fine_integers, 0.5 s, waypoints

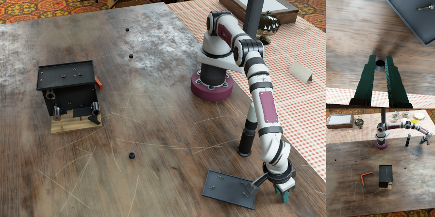R 413 346 21, -28 25 -93, -68 -73 1, 17. Camera 1024 250 795, -68 -31 -66, -42 91 1
41328,34577,2115,-27535,10879,5403,1713

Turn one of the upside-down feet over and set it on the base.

41362,34533,3159,-27545,10872,5421,1129
